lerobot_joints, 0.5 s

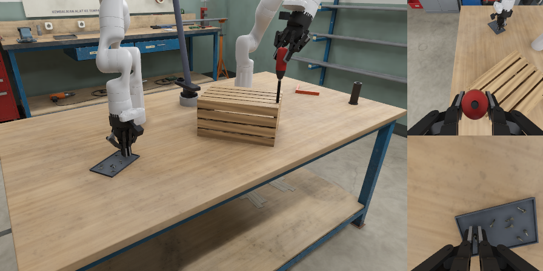R joints -29 33 0 127 1 20 43, 357 -490 38, 0 0 -100, 26 -97 0, 7. L joints -4 32 -32 71 -14 68 -108, 554 41 339, 0 -53 -85, -100 0 0, 37. Camera 1245 -787 534, -73 52 -44, 58 82 0
{"right_j1.pos": -28.8, "right_j2.pos": 32.6, "right_j3.pos": -0.3, "right_j4.pos": 126.9, "right_j5.pos": 1.1, "right_j6.pos": 20.5, "right_j7.pos": 42.6, "right_grip.pos": 8, "left_j1.pos": -4.1, "left_j2.pos": 31.8, "left_j3.pos": -32.4, "left_j4.pos": 71.3, "left_j5.pos": -14.2, "left_j6.pos": 68.3, "left_j7.pos": -108.5, "left_grip.pos": 43}

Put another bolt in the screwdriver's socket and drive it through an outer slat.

{"right_j1.pos": -30.5, "right_j2.pos": 33.6, "right_j3.pos": -3.3, "right_j4.pos": 126.7, "right_j5.pos": 6.1, "right_j6.pos": 19.7, "right_j7.pos": 50.1, "right_grip.pos": 9, "left_j1.pos": -3.9, "left_j2.pos": 32.3, "left_j3.pos": -32.1, "left_j4.pos": 71.9, "left_j5.pos": -13.7, "left_j6.pos": 67.9, "left_j7.pos": -108.4, "left_grip.pos": 32}
